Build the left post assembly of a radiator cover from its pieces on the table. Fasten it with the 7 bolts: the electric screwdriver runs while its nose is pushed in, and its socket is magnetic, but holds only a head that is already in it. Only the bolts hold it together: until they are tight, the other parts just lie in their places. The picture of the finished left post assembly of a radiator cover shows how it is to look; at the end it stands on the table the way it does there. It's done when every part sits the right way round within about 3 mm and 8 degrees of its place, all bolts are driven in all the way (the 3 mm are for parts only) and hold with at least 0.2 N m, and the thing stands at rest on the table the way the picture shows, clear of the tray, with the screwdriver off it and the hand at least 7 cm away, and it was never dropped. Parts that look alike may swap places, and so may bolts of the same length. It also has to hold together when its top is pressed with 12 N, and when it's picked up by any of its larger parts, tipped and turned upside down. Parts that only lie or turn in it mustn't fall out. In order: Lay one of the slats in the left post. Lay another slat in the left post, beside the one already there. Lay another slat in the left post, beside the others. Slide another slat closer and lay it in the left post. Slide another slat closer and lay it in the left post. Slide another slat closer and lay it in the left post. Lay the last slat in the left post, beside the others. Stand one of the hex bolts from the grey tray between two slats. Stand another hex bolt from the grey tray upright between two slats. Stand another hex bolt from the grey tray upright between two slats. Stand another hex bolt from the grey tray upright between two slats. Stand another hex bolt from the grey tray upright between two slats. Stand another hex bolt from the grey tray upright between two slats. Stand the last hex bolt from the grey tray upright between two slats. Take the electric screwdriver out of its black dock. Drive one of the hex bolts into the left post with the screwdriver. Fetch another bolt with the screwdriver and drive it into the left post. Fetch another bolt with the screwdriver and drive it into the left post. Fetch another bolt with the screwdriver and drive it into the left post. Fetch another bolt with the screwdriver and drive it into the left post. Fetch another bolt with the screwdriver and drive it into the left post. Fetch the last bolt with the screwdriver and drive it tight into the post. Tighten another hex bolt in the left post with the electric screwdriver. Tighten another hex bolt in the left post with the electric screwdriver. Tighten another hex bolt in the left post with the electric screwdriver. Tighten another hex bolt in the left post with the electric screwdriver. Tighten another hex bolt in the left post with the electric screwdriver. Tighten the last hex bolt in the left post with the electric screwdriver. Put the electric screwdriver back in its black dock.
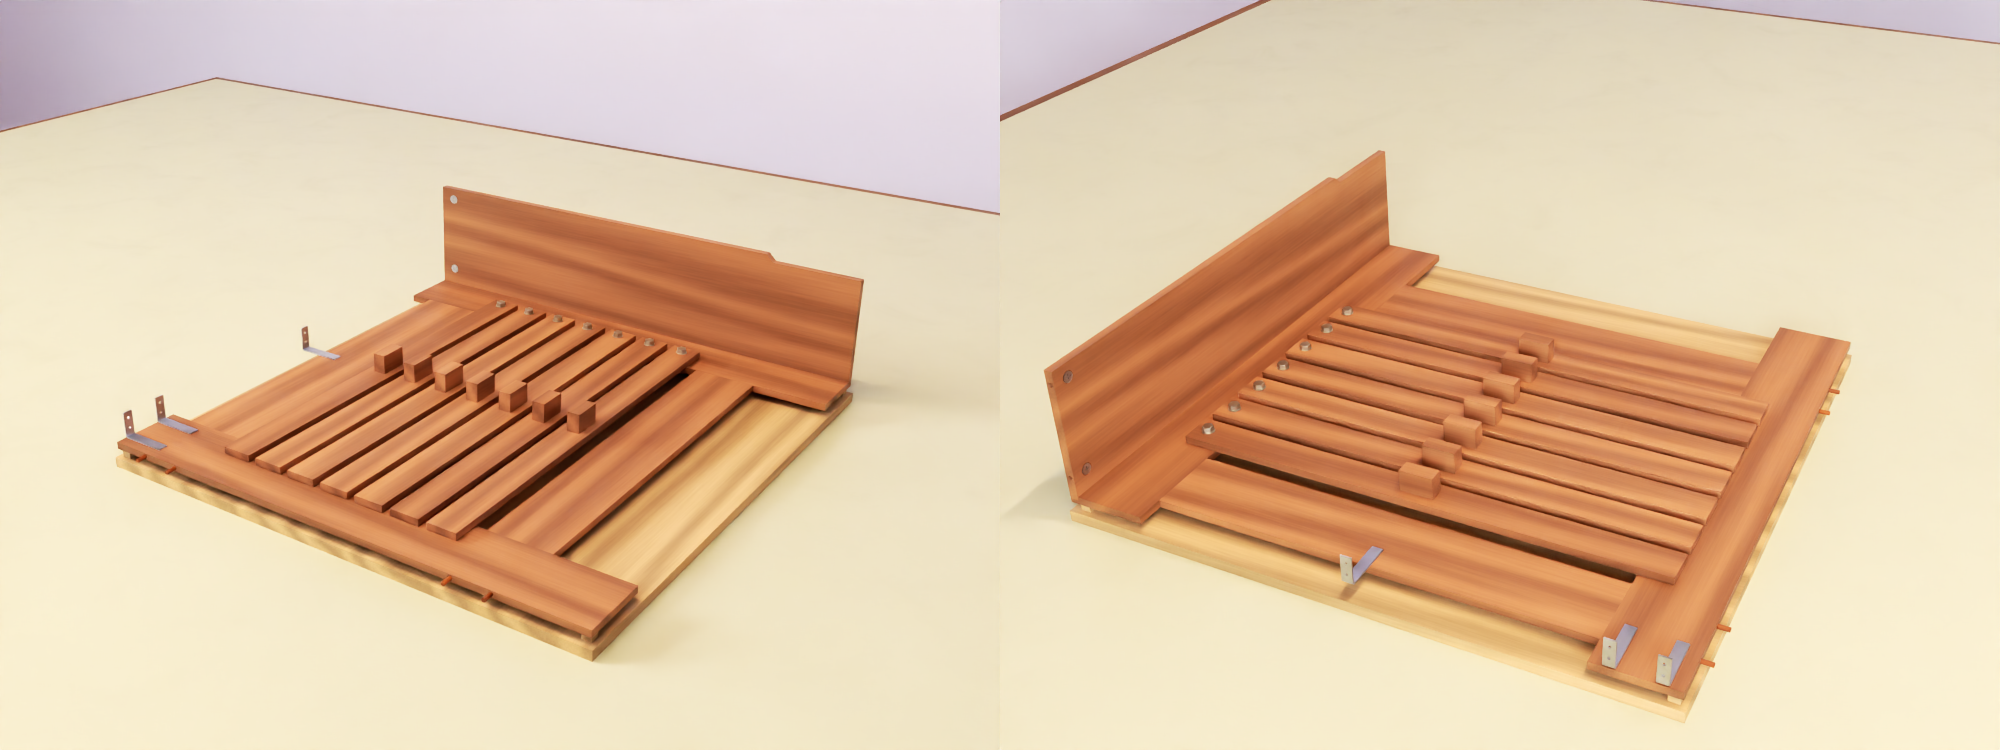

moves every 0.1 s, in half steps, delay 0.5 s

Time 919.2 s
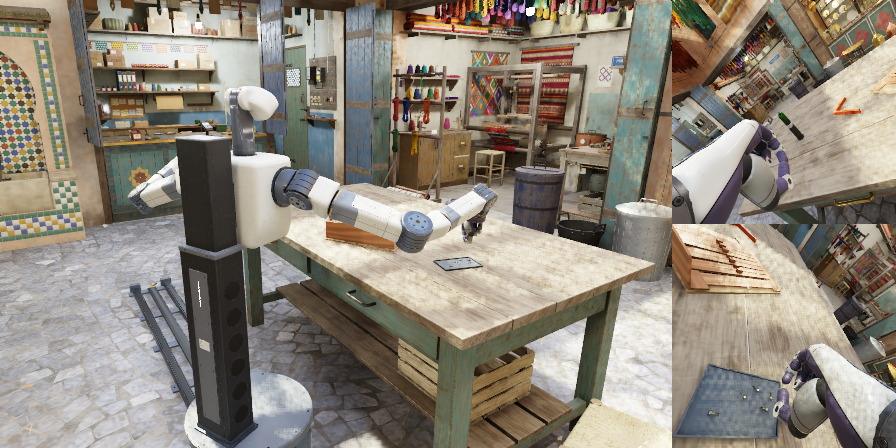C516 R617632642500600501504499600000t518536606i519558608m506543574r490540566l479539560e555598571 L392587768529591531437542435000t518460606i520449608m507456564r490458557l479459552e314598690

hold
hold
hold
hold
hold
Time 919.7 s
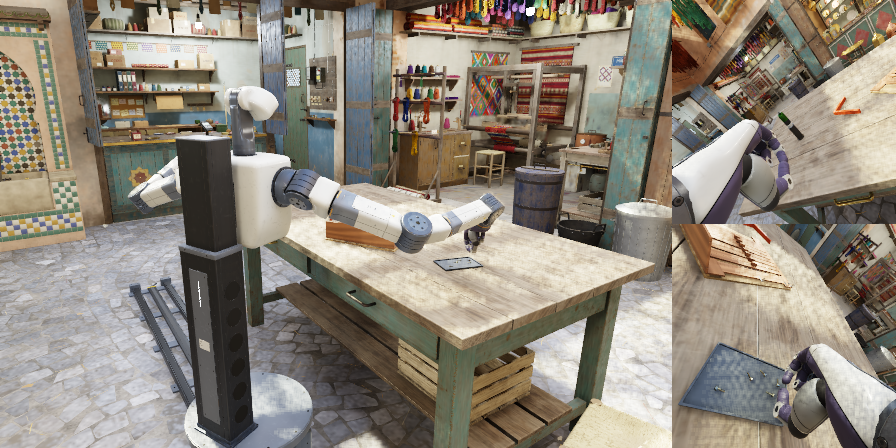C516 R619639639500600500497500600000t518536606i519558608m506543574r490540566l479539560e555599573 L392587768529591531437542435000t518460606i520449608m507456564r490458557l479459552e314598690

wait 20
Rt500499500
R500504500500496500500
R500508500500490498500
R500516502500484498500
R500526502500478500500
R500528502500478500500
R500524500500480500500
R500516500500484500500
R500510500500490500500
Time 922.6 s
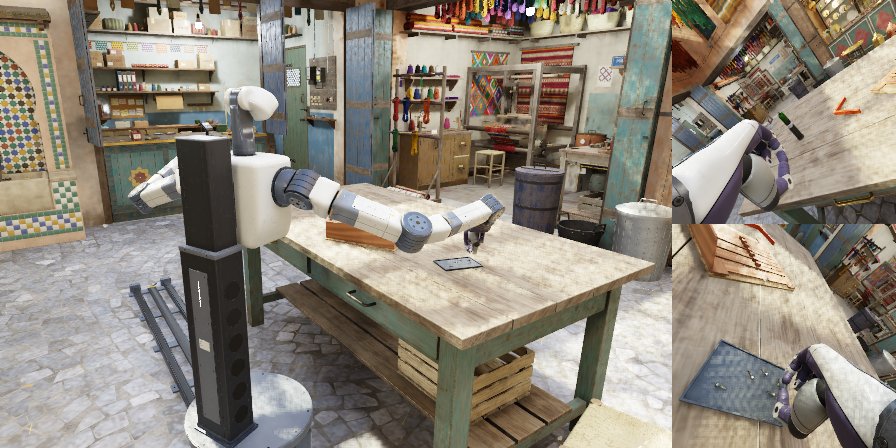C516 R619640639501600500492500600001t518535606i519558608m506543574r490540566l479539560e555599574 L392587768529591531437542435000t518460606i520449608m507456564r490458557l479459552e314598690

R500512502500494500500
R500518500
R500520500
R500518498
R500512500
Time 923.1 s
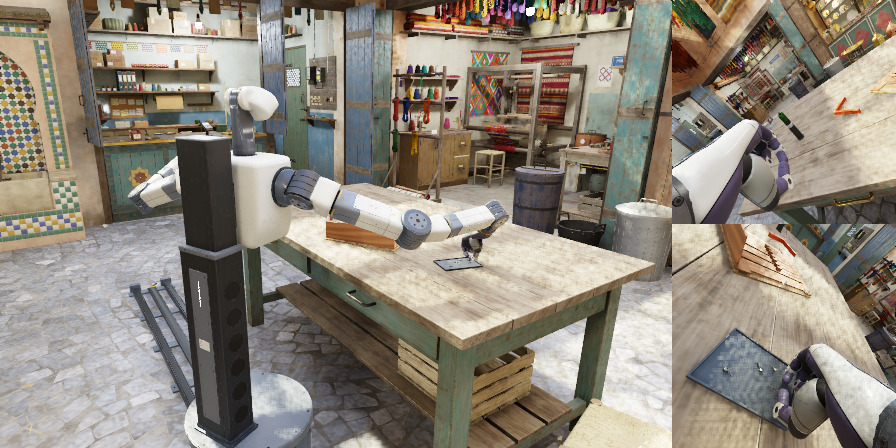C516 R619646640500600500476500597001t518535606i519558608m506543574r490540566l479539560e556599582 L392587768529591531437542435000t518460606i520449608m507456564r490458557l479459552e314598690

R500508500
hold
R500504500i499501500
hold
hold
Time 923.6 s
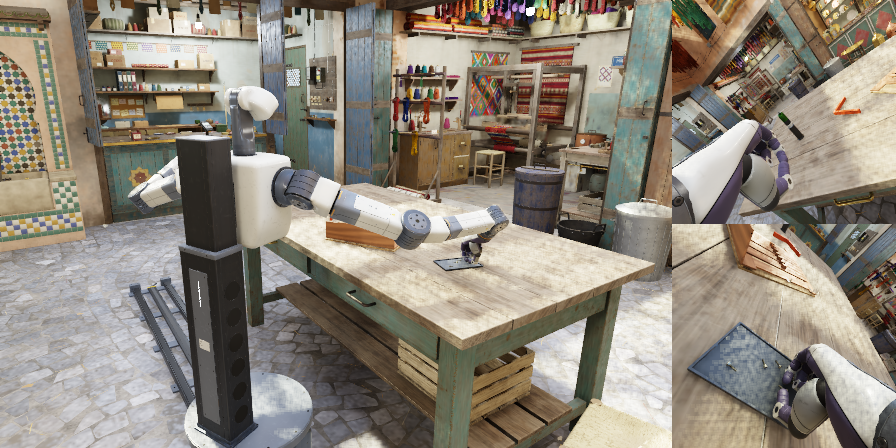C516 R619650639500600500474500597001t518535606i519558608m506543574r490540566l479539560e556600584 L392587768529591531437542435000t518460606i520449608m507456564r490458557l479459552e314598690

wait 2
Rt500504500i500497501
Ri500496501
R500504500
Rt500503500i501495500
hold
Rt500503500
Rt500500499i500499500
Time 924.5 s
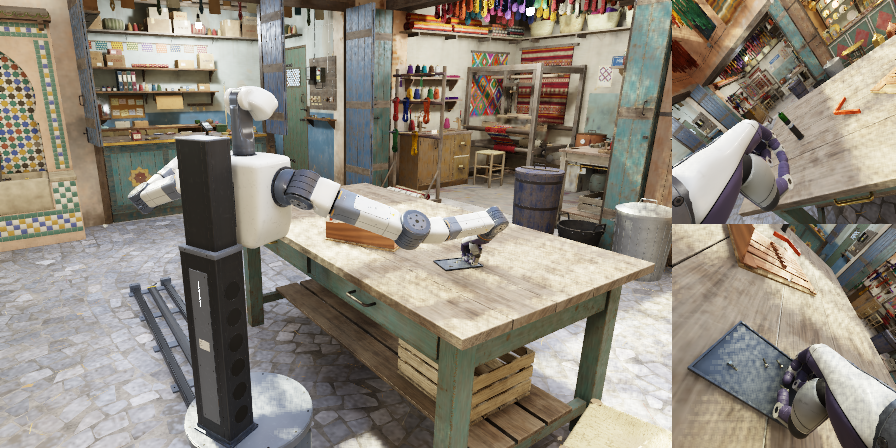C516 R619650640500600500474500597000t518536606i518558607m506543574r490540566l479539560e556600584 L392587768529591531437542435000t518460606i520449608m507456564r490458557l479459552e314598690

R500502498m500500498r500500498l500500499
R500498498i500499499l500500498
R502494498t500501500m500500497r500500497
R502486500r500501498l500500498
R500478500
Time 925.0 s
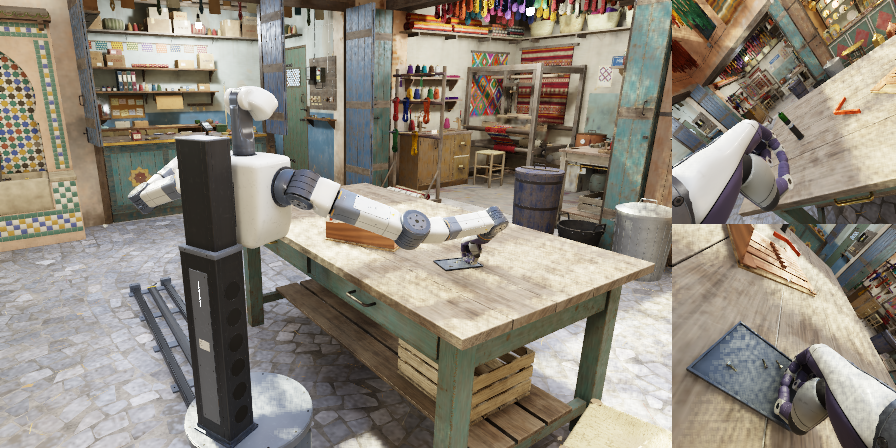C516 R619650640501600501474500597000t518540607i519553608m506543574r490540566l479539560e556600584 L392587768529591531437542435000t518460606i520449608m507456564r490458557l479459552e314598690

R498474500
R500470500
R500468500
R500470500
R500476500
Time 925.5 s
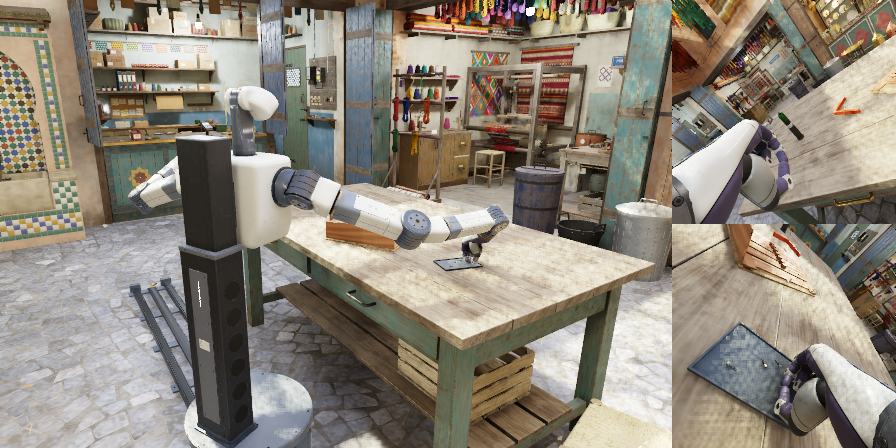C516 R619649640500600500474500597000t517540606i519553608m506543571r490540563l479539557e556600584 L392587768529591531437542435000t518460606i520449608m507456564r490458557l479459552e314598690

R502486500
R502494500
hold
hold
hold
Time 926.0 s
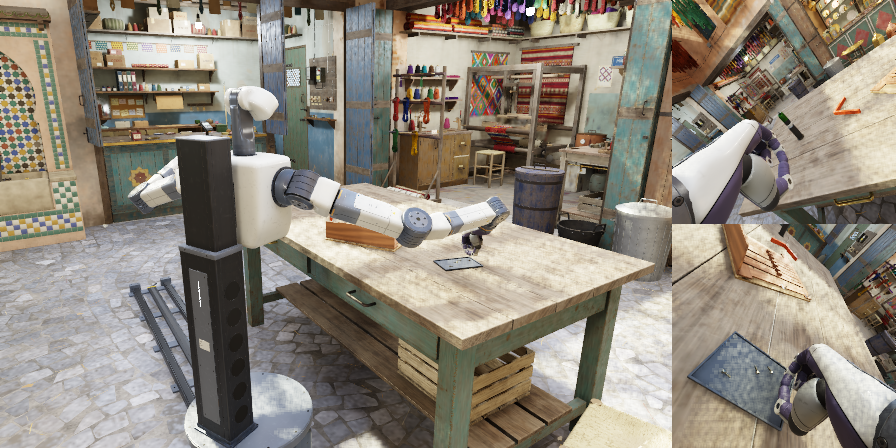C516 R619642640501600500474500597000t517540606i519553608m506543571r490541563l479539557e557598582 L392587768529591531437542435000t518460606i520449608m507456564r490458557l479459552e314598690

Ri500498499
hold
hold
hold
hold
hold
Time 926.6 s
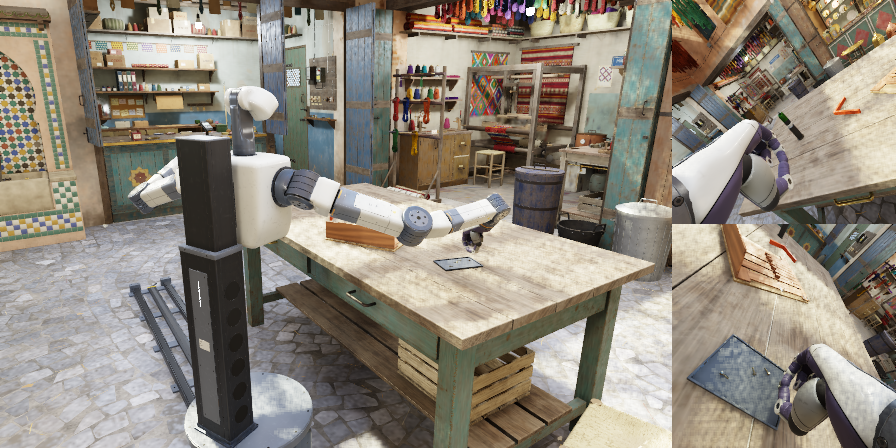C516 R620640640500600500474500597000t517540606i519553608m506543571r490541563l479539557e557597582 L392587768529591531437542435000t518460606i520449608m507456564r490458557l479459552e314598690

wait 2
R500492500
R500474500
R500450500
R498430500
R498424500
R500428500e508468498
R500440500
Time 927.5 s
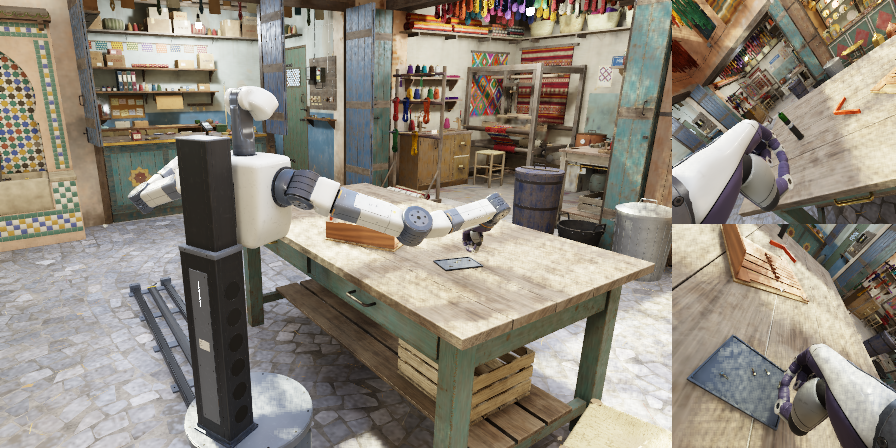C516 R620639640500600500474500597000t517540606i519553608m506543571r490541563l479539557e557597582 L392587768529591531437542435000t518460606i520449608m507456564r490458557l479459552e314598690

R500454498
R500472500
hold
hold
hold
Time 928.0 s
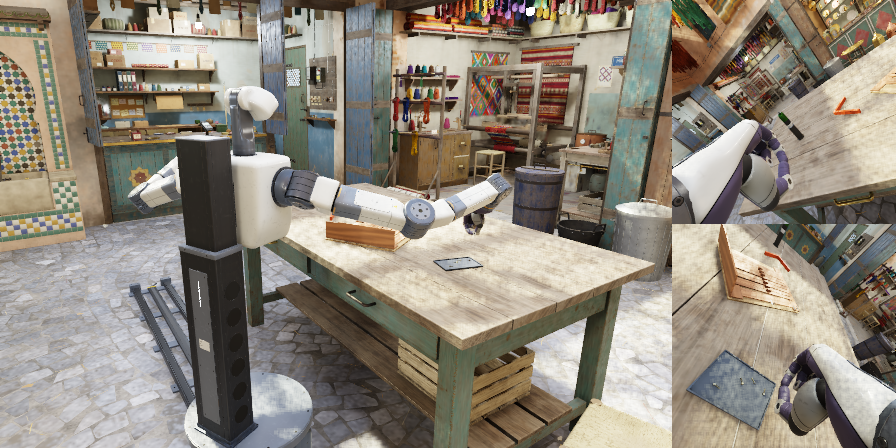C516 R619621640501600500474500597000t517540606i519553608m506543571r490541563l479539557e559591582 L392587768529591531437542435000t518460606i520449608m507456564r490458557l479459552e314598690

hold
hold
hold
B501501503
B502503513
B503506527
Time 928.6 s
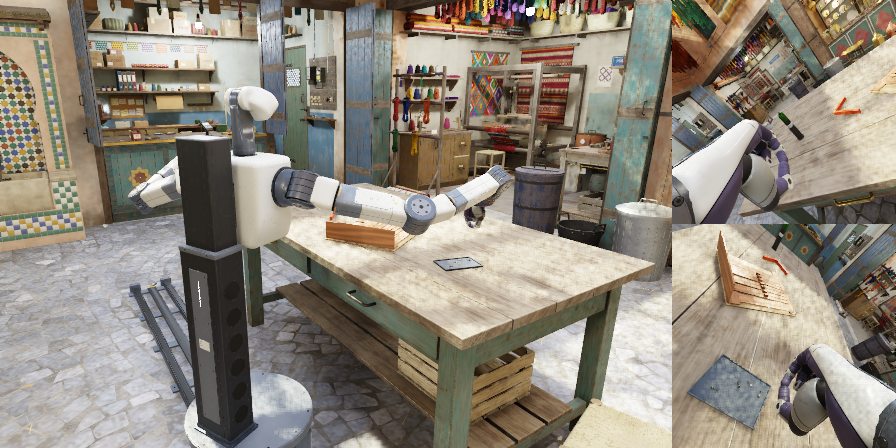C516 R619616640500600500474500597000t517540606i519553608m506543571r490541563l479539557e560588582 L392587768529591531437542435000t518460606i520449608m507456564r490458557l479459552e314598690

R498498502 B504510541
B506513553
B509515563
B510516570
B511517573
B512516573
B513515573
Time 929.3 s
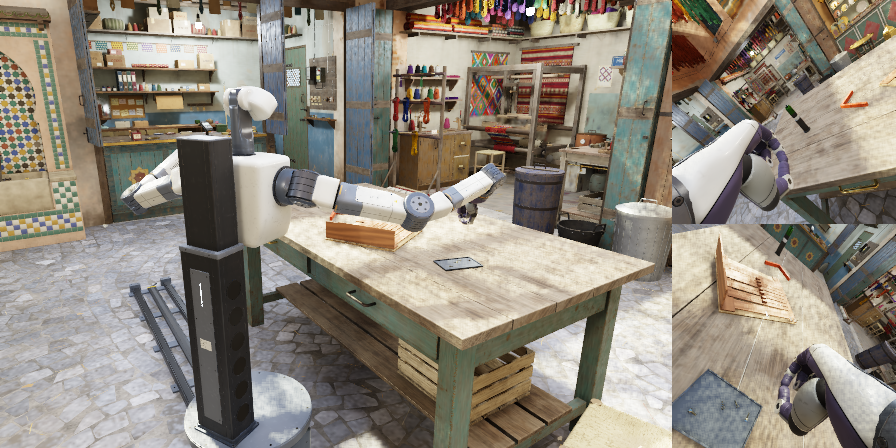C516 R615617656500600500467500594000t517540606i519553608m506543571r490541563l479539557e559588594 L379587768527591533442542431000t518460606i520449608m507456564r490458557l479459552e306598684

B512513569
B511511560
B510509550
B508507538
B505504525
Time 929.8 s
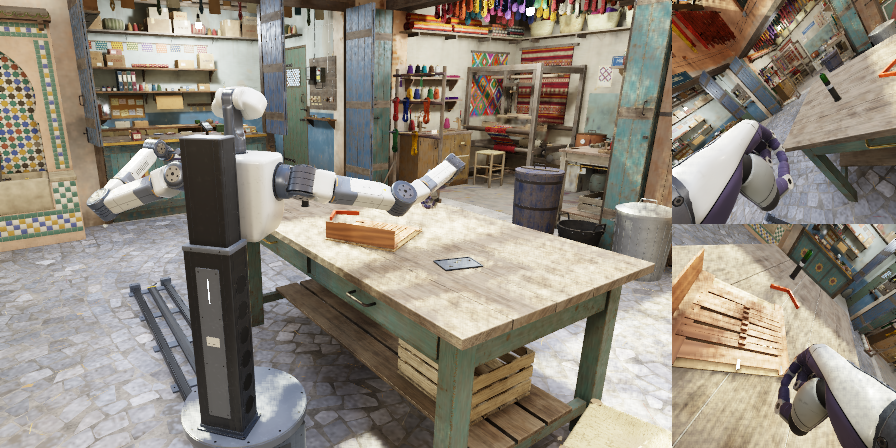C516 R591616713500600500444500583000t517540606i519553608m506543571r490541563l479539557e553588640 L334587761518591538461542418000t518460606i520449608m507456564r490458557l479459552e285598662

B502501511
hold
hold
hold
hold
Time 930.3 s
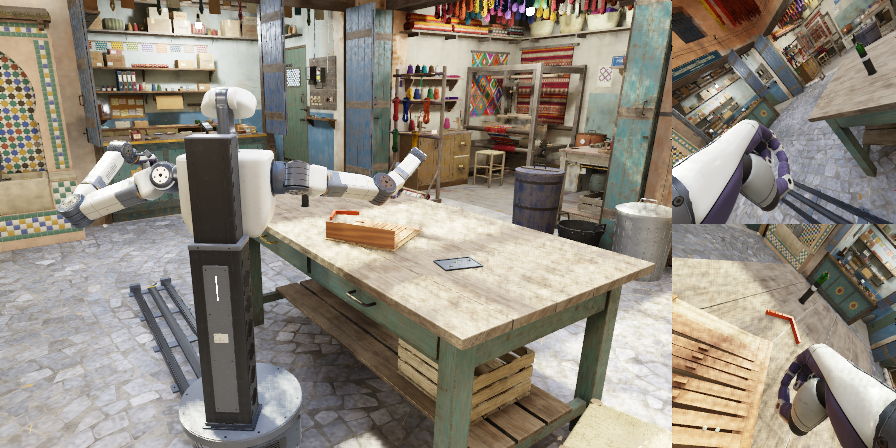C516 R561616755500600500428500569000t517540606i519553608m506543571r490541563l479539557e540588675 L300587748509591541480542412000t518460606i520449608m507456564r490458557l479459552e274598640

hold
hold
hold
hold
hold
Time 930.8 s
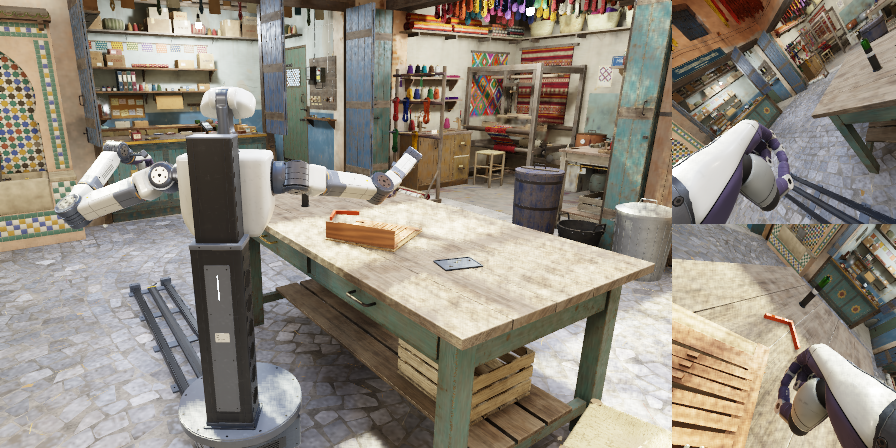C516 R559616758500600500426500568000t517540606i519553608m506543571r490541563l479539557e539588678 L298587746508591541481542411000t518460606i520449608m507456564r490458557l479459552e273598638

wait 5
R500502496
R499514484500494500500
R499528470500488500500
R500544452500482500500
R501554438500480500500
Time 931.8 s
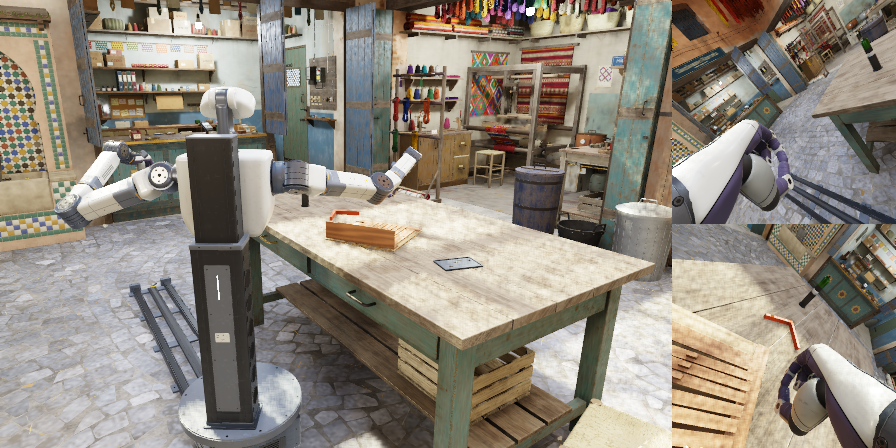C516 R559616759500600500426500568000t517540606i519553608m506543571r490541563l479539557e539588678 L298587747508591541481542411000t518460606i520449608m507456564r490458557l479459552e273598638

R499560436498480500500
R501560446498482502500
R500558466500488502500
R499552484
R500542496498498500500
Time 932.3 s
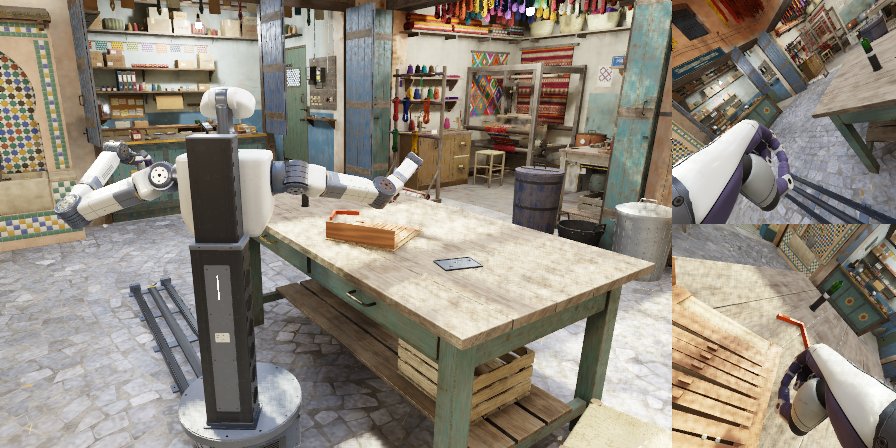C516 R559623751501600501420500560000t517540606i519553608m506543571r490541563l479539557e541591673 L298587747508591541481542411000t518460606i520449608m507456564r490458557l479459552e273598638

R500530500
R500516500
hold
hold
hold
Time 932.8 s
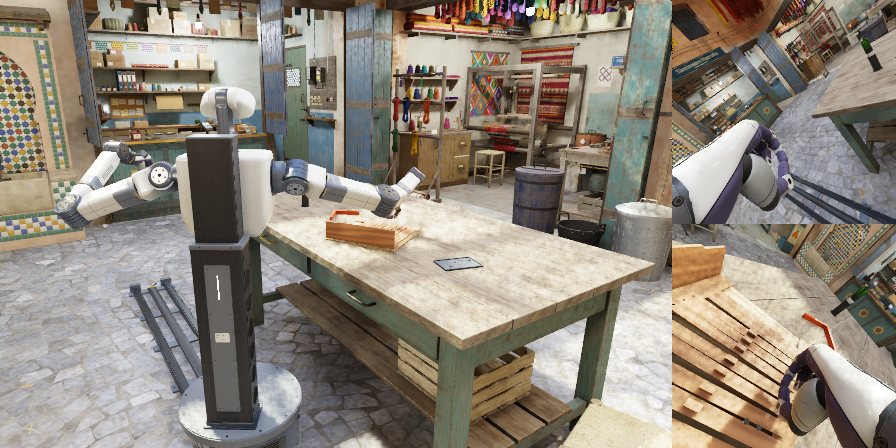C516 R559638741500600500414500552000t517540606i519553608m506543571r490541563l479539557e543596662 L298587747508591541481542411000t518460606i520449608m507456564r490458557l479459552e273598638

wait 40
R500502502
R504510506
R506516508
R506518506
R502516504
R500512500
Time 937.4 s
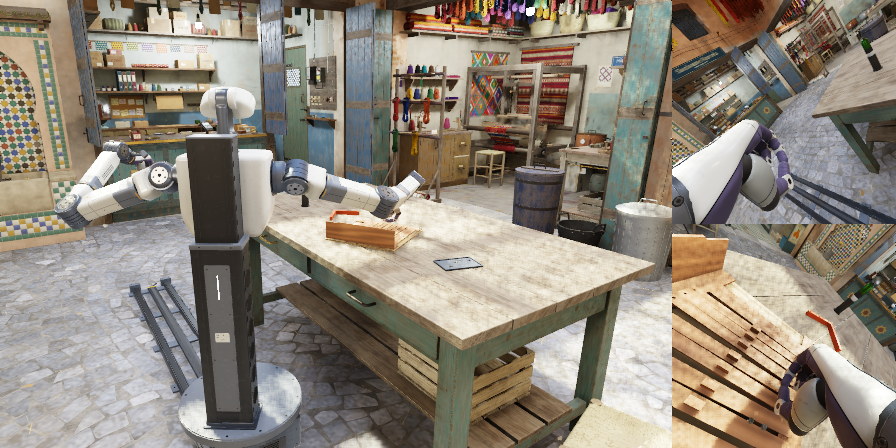C516 R559641741500600499414500551000t517540606i519553608m506543571r490541563l479539557e542598663 L298587747508591541481542411000t518460606i520449608m507456564r490458557l479459552e273598638

R500510500
R500508500
hold
hold
hold
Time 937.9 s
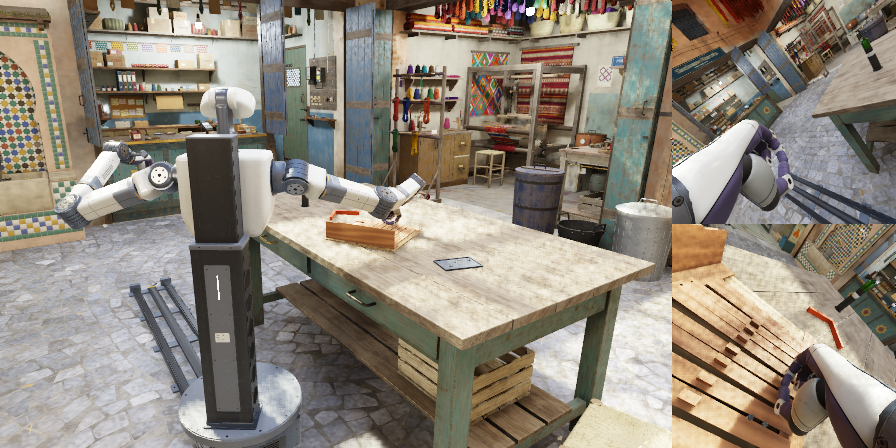C516 R560644743500600499414500551000t517540606i519553608m506543571r490541563l479539557e541599665 L298587747508591541481542411000t518460606i520449608m507456564r490458557l479459552e273598638

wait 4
Ri500499499
Rt500501500i500499500
Rt500499500i500501500
Rt500496500i500504500
Rt500495500i499505500
Rt500497500i499505500m500500501r500500501l500500501
Rt500498500m500500502r500500502l500500502
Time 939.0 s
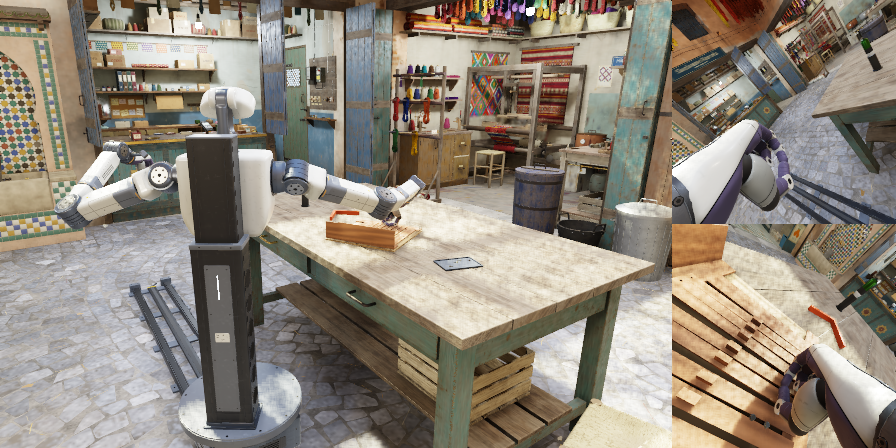C516 R560646743500600499414500551000t517540606i519553608m506543571r490541563l479539557e541599666 L298587747508591541481542411000t518460606i520449608m507456564r490458557l479459552e273598638

Rm500500502
Rm500500502r500500502l500500502
Rr500499502
hold
R500498500m500501501
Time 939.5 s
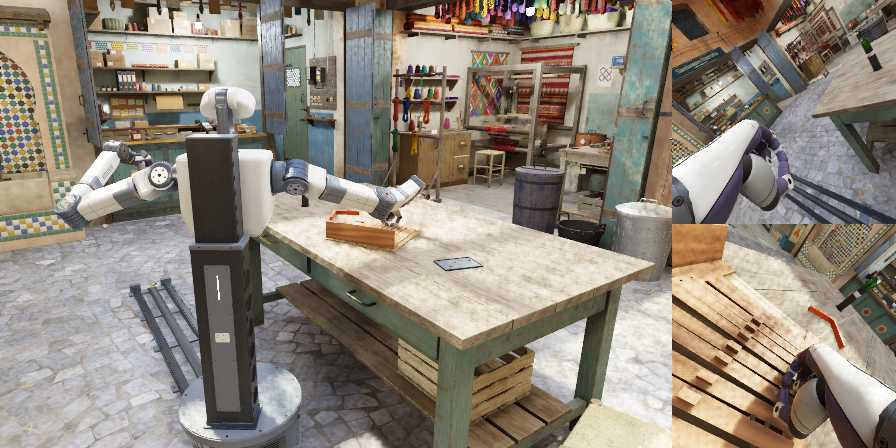C516 R560646743500600499414500551000t517536606i518558608m507543571r490541563l479539557e541599665 L298587747508591541481542411000t518460606i520449608m507456564r490458557l479459552e273598638

R500492500
R502482500
R504472504
R508466510
R509464518
R511466521
R511474521
